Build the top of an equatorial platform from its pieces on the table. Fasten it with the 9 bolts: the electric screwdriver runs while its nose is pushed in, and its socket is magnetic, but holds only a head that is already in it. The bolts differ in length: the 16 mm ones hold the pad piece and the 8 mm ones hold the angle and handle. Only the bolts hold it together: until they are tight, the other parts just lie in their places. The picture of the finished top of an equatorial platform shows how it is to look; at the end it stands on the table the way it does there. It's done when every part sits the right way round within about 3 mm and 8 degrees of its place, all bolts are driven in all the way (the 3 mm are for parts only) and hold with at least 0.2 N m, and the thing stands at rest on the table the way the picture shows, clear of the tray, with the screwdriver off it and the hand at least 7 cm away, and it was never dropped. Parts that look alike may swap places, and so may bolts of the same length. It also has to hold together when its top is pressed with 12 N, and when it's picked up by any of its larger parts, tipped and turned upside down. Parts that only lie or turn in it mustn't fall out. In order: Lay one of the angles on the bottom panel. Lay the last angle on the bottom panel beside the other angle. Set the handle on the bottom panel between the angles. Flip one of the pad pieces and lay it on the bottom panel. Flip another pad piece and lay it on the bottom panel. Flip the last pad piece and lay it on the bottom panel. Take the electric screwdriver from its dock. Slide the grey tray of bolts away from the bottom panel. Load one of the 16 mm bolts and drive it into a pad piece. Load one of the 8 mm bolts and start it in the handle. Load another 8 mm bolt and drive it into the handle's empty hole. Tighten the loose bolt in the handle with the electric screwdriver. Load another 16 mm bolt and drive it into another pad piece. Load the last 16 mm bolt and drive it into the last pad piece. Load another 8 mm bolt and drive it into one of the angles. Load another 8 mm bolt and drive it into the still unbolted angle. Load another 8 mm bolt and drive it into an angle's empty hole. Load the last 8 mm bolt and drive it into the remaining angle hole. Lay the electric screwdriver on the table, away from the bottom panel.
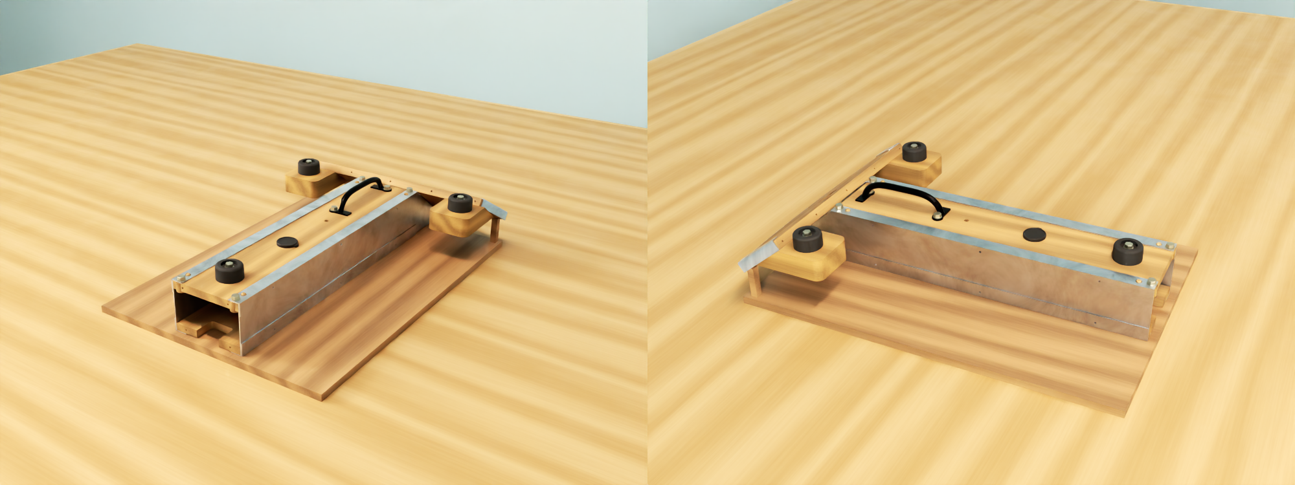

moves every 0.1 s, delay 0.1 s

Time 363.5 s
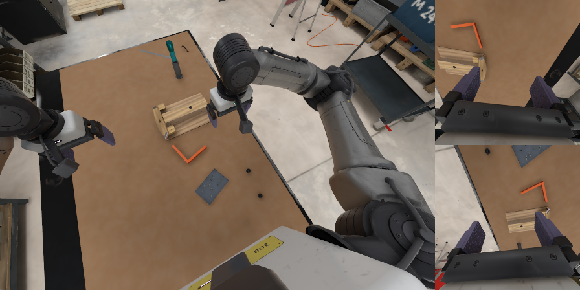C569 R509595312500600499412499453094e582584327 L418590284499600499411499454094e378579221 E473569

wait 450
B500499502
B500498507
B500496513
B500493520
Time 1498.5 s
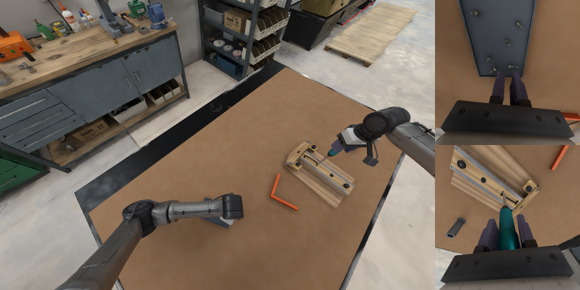C560 R624632324499600502400499497036e645580243 L513684267501600501546499589014e433646258 E500560

hold
hold
hold
hold
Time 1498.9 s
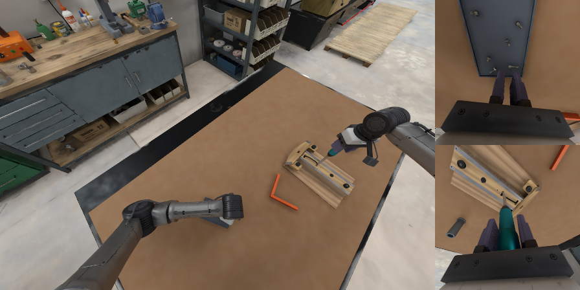C560 R624632324499600502400499497036e645580243 L513684267501600501546499589014e433646258 E500560

hold
hold
hold
hold
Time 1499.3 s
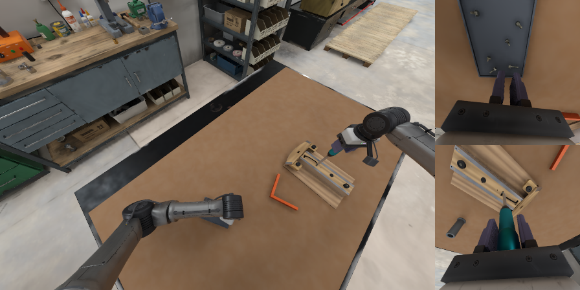C560 R624632324499600502400499497036e645580243 L513684267501600501546499589014e433646258 E500560

hold
hold
hold
hold
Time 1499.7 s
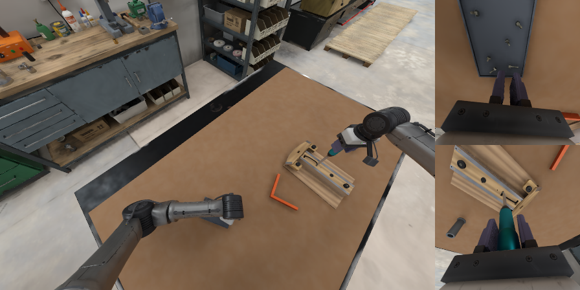C560 R624632324499600502400499497036e645580243 L513684267501600501546499589014e433646258 E500560

hold
hold
hold
hold
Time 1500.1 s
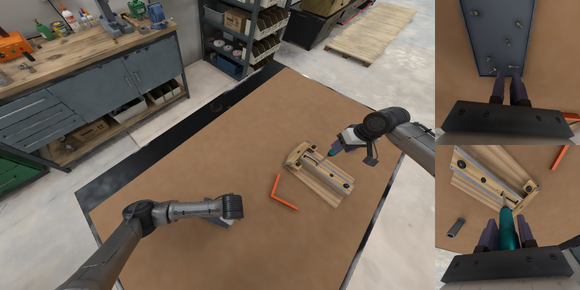C560 R624632324499600502400499497036e645580243 L513684267501600501546499589014e433646258 E500560

hold
hold
hold
hold
hold
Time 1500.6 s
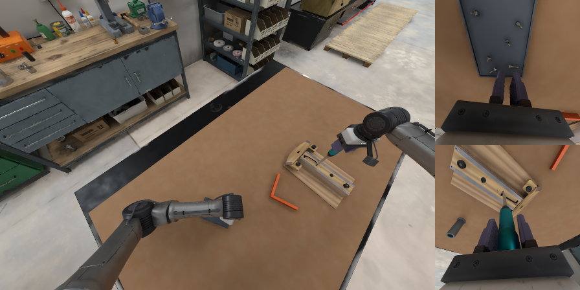C560 R624632324499600502400499497036e645580243 L513684267501600501546499589014e433646258 E500560

hold
hold
hold
hold
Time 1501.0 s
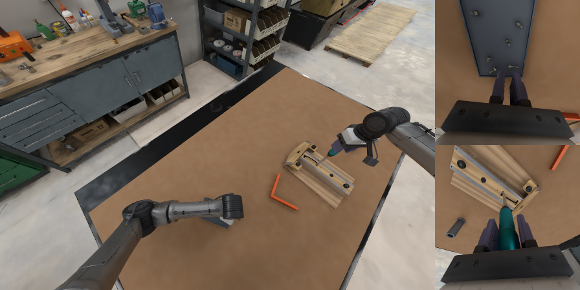C560 R624632324499600502400499497036e645580243 L513684267501600501546499589014e433646258 E500560

hold
hold
hold
hold
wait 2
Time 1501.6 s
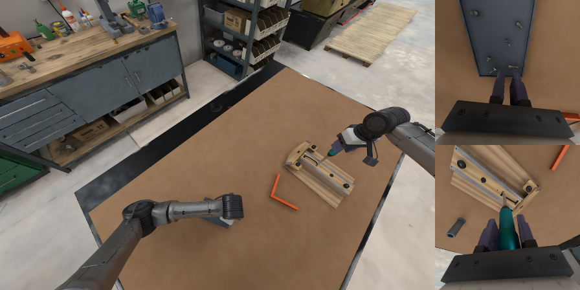C560 R624632324499600502400499497036e645580243 L513684267501600501546499589014e433646258 E500560

hold
hold
hold
hold
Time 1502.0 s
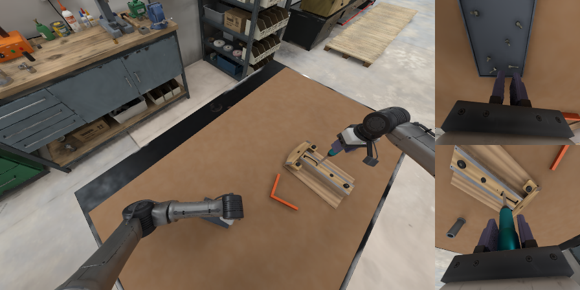C560 R624632324499600502400499497036e645580243 L513684267501600501546499589014e433646258 E500560

hold
hold
hold
hold
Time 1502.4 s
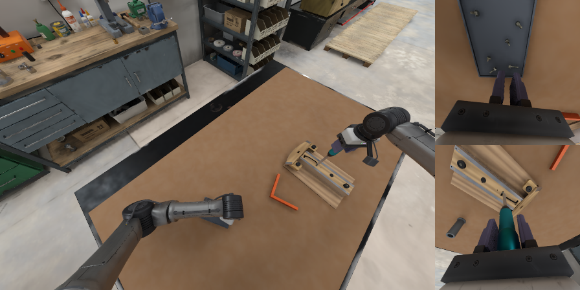C560 R624632324499600502400499497036e645580243 L513684267501600501546499589014e433646258 E500560

hold
hold
hold
hold
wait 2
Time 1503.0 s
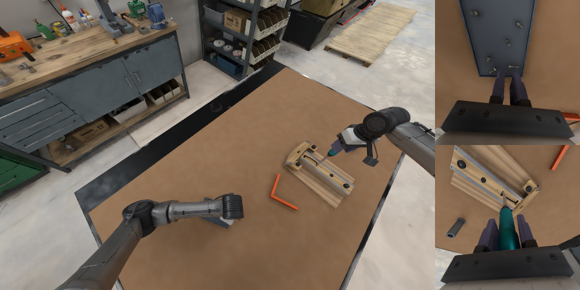C560 R624632324499600502400499497036e645580243 L513684267501600501546499589014e433646258 E500560

hold
hold
hold
hold
hold
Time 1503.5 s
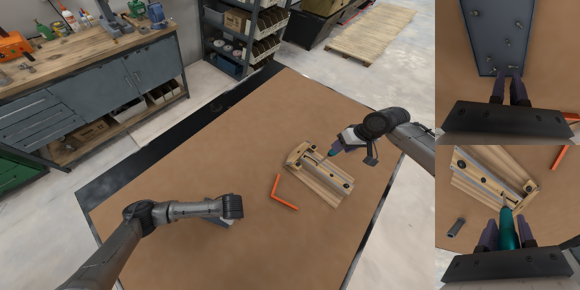C560 R624632324499600502400499497036e645580243 L513684267501600501546499589014e433646258 E500560

hold
hold
hold
hold
hold
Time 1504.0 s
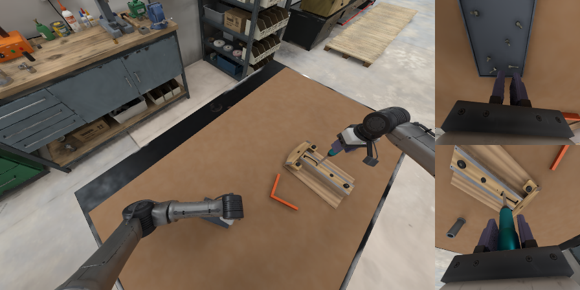C560 R624632324499600502400499497036e645580243 L513684267501600501546499589014e433646258 E500560

hold
hold
hold
hold
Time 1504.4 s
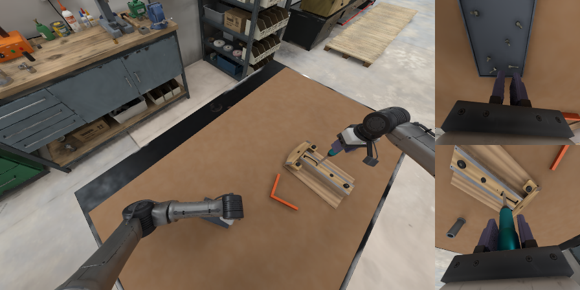C560 R624632324499600502400499497036e645580243 L513684267501600501546499589014e433646258 E500560

hold
hold
hold
hold
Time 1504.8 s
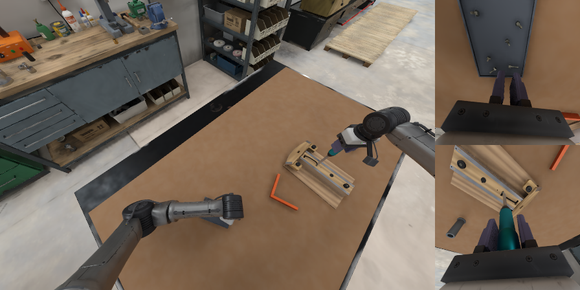C560 R624632324499600502400499497036e645580243 L513684267501600501546499589014e433646258 E500560

hold
hold
hold
hold
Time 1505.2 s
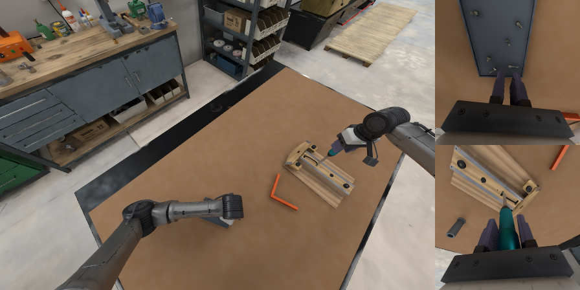C560 R624632324499600502400499497036e645580243 L513684267501600501546499589014e433646258 E500560

hold
hold
hold
hold
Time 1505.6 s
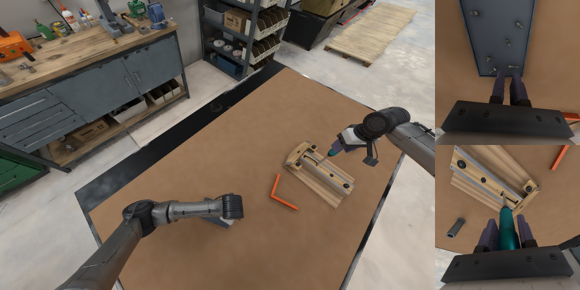C560 R624632324499600502400499497036e645580243 L513684267501600501546499589014e433646258 E500560

hold
hold
hold
hold
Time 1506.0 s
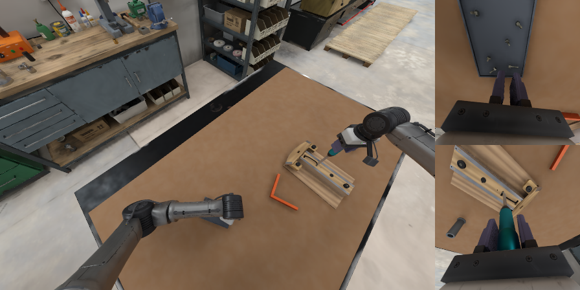C560 R624632324499600502400499497036e645580243 L513684267501600501546499589014e433646258 E500560

hold
hold
hold
hold
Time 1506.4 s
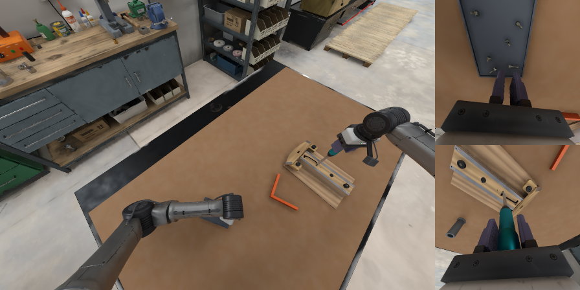C560 R624632324499600502400499497036e645580243 L513684267501600501546499589014e433646258 E500560

hold
hold
hold
hold
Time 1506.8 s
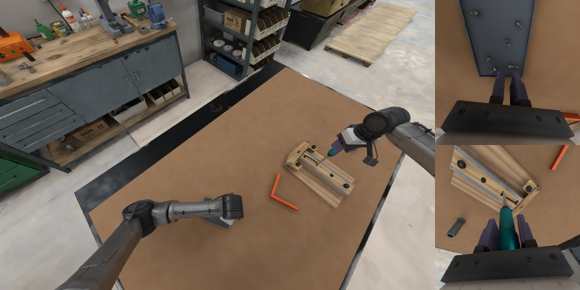C560 R624632324499600502400499497036e645580243 L513684267501600501546499589014e433646258 E500560

hold
hold
hold
hold
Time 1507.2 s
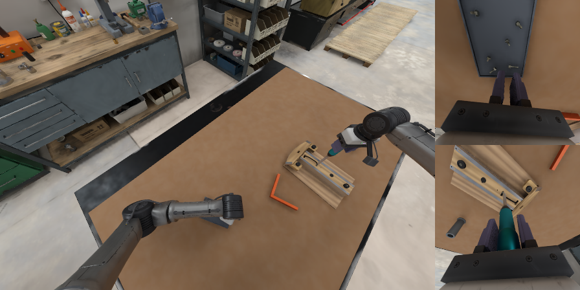C560 R624632324499600502400499497036e645580243 L513684267501600501546499589014e433646258 E500560

hold
hold
hold
hold
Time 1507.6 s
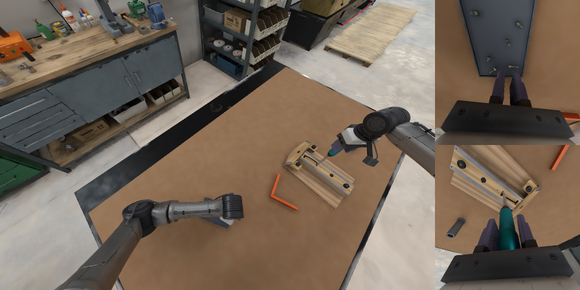C560 R624632324499600502400499497036e645580243 L513684267501600501546499589014e433646258 E500560

hold
hold
hold
hold
hold
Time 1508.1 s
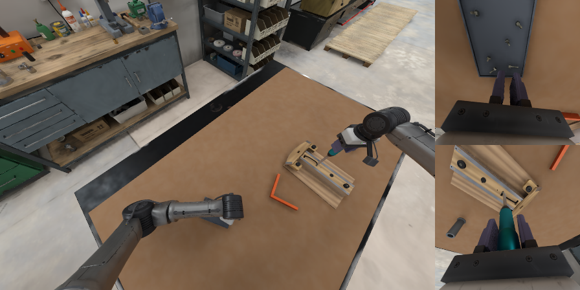C560 R624632324499600502400499497036e645580243 L513684267501600501546499589014e433646258 E500560

hold
hold
hold
hold
hold
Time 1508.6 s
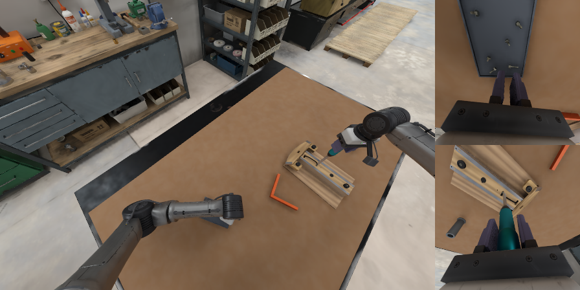C560 R624632324499600502400499497036e645580243 L513684267501600501546499589014e433646258 E500560

hold
hold
hold
hold
hold
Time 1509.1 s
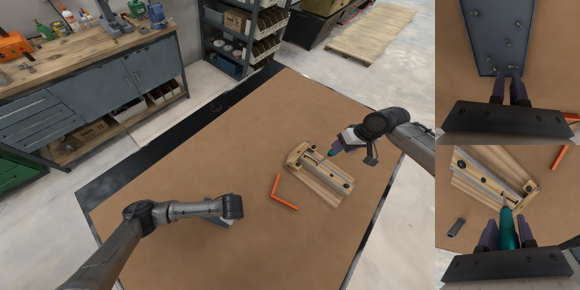C560 R624632324499600502400499497036e645580243 L513684267501600501546499589014e433646258 E500560

hold
hold
hold
hold
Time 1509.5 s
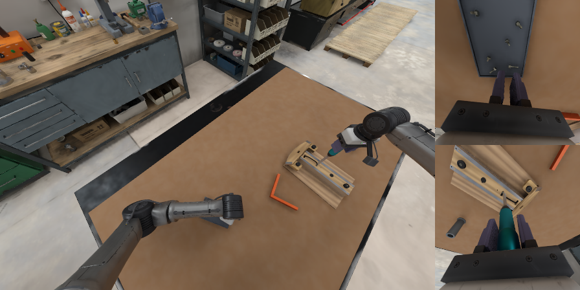C560 R624632324499600502400499497036e645580243 L513684267501600501546499589014e433646258 E500560

hold
hold
hold
hold
hold
